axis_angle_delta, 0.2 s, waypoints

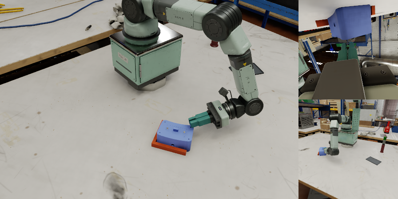R 407 -107 86, -44 -87 -24, 89 -45 0, 6. Camera 875 -688 816, -59 48 -65, 63 78 0

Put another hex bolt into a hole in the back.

position: 0.0 0.0 -0.4; gripper: 0.4
